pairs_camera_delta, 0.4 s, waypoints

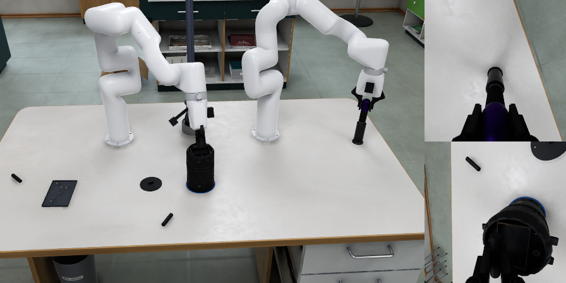R -42 -2 1646, 9 98 18, -21 -15 96, 13. L 649 -157 1909, 0 83 56, 93 20 -30, 35. Camera 1119, 0 -83 -56

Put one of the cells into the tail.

R: position x=+0 y=+8 z=+5 rotation rx=-0.1 ry=-0.1 rz=-0.2 grip=-13 | L: position x=+0 y=+0 z=-1 rotation rx=+0.0 ry=-0.2 rz=+0.3 grip=-35
